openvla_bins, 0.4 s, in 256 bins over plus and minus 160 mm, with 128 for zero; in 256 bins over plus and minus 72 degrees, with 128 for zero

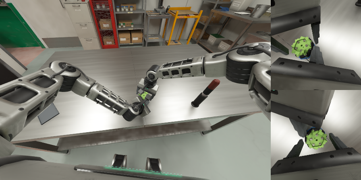R 59 37 605, -15 58 80, -89 -43 14, 88. L 78 81 593, 48 -11 87, 52 84 -18, 0. Base. Head 5 50. Camera 528, 0 -64 -77

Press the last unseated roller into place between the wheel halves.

128 128 128 128 128 128 204 128 128 125 128 128 128 0 128 128 128 128 128
